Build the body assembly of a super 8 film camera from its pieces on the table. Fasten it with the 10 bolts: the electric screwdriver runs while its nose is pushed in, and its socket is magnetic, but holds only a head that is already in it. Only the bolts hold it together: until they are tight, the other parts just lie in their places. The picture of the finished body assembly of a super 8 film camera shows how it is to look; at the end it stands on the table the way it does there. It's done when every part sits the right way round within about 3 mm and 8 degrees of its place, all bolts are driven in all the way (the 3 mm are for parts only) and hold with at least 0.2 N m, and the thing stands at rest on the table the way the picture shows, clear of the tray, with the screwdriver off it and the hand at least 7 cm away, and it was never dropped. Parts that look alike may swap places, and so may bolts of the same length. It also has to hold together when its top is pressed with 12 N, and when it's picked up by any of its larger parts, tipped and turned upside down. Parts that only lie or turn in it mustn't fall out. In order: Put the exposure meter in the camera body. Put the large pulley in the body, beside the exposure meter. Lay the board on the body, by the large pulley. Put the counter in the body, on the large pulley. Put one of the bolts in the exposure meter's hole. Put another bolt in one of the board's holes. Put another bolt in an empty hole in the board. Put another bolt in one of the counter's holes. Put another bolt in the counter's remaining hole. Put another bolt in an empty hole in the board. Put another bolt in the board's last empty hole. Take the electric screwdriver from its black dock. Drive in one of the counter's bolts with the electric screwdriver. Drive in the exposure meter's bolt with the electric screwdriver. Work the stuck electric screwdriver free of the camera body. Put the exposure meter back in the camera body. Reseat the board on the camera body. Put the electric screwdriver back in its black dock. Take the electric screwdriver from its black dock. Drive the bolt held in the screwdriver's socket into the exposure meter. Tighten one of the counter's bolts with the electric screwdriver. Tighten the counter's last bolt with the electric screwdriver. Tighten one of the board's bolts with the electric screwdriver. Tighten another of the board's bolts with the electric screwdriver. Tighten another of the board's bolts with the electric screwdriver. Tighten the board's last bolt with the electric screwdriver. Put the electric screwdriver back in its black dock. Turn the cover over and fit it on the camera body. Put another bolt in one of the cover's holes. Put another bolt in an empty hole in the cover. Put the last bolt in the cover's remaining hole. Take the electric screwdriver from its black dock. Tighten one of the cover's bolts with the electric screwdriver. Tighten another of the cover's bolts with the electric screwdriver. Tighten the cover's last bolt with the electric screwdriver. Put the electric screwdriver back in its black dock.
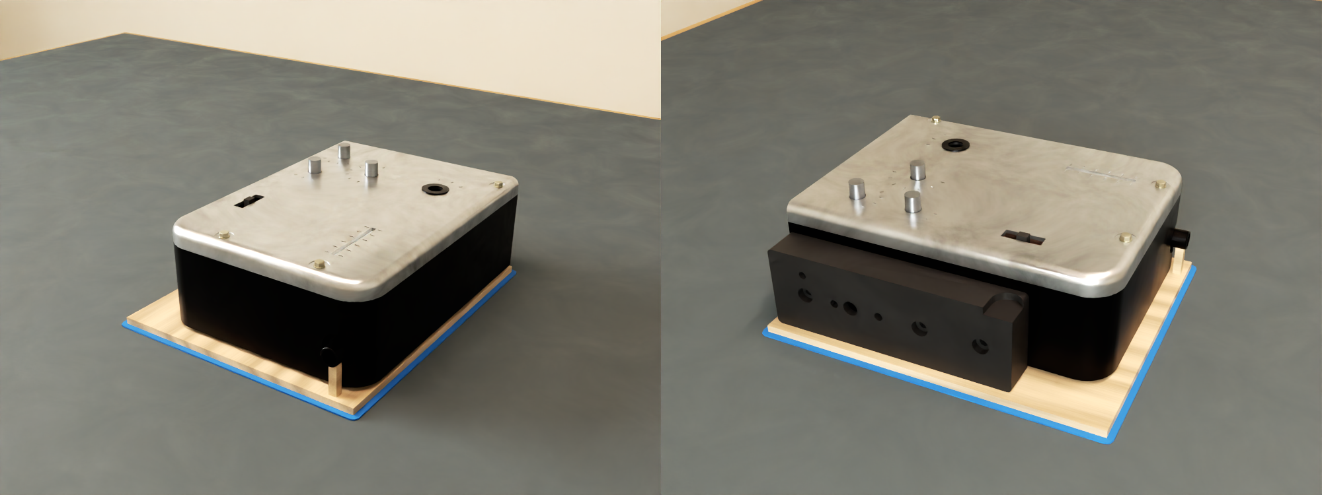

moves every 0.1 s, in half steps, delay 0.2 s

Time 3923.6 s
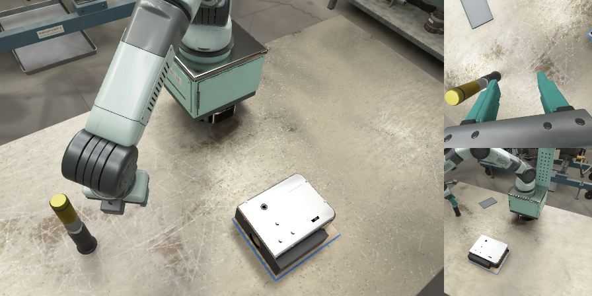C553 R461647326495596527599507493060e492555378

R410488495475530501500
R419490498476526503500
R442494501483518503500
R465498501489510502500
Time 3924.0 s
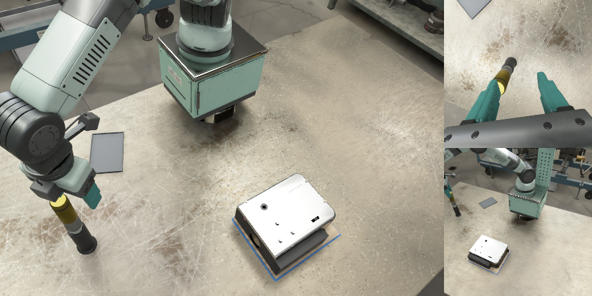C553 R440644324501600509594502467060e480553382

R484504501494506501500
R496510500
R500512500
R500508500
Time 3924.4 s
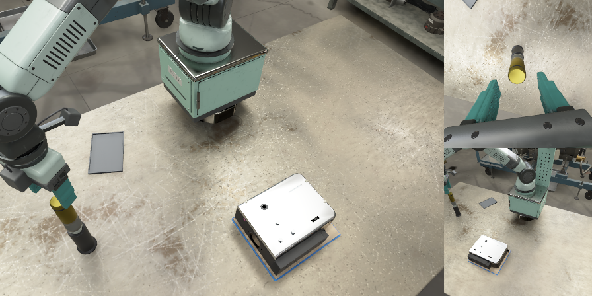C553 R431644324500600500591500458060e476552384

R500504500
hold
hold
hold
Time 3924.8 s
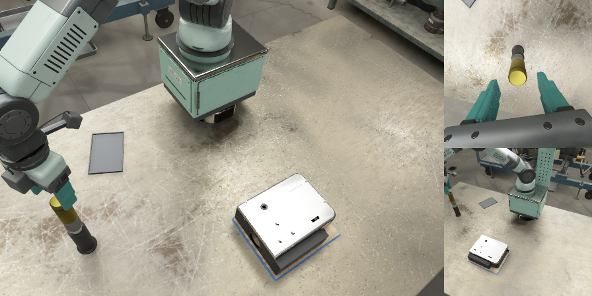C553 R431645324500600499590500457060e476553384

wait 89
R500502500
R500508500
R500520500
R500530500
R500544500
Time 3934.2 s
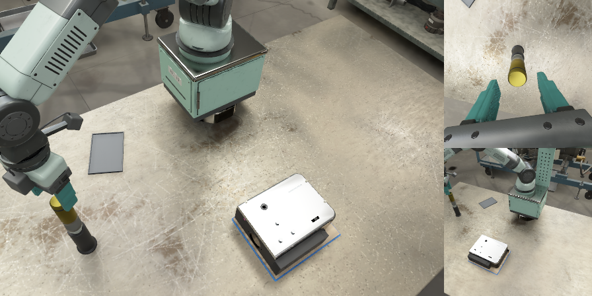C553 R431647324500600499590500457060e476553383

R500554500
R500562500
R500560500500500500490
R498552501
